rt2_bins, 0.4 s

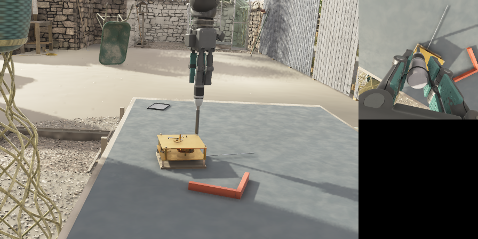R 706 3 243, 1 1 -100, 38 -92 0, 30. Camera 646 -1186 428, 0 97 -26, 100 1 5

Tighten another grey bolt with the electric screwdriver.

0 128 128 134 128 128 128 233
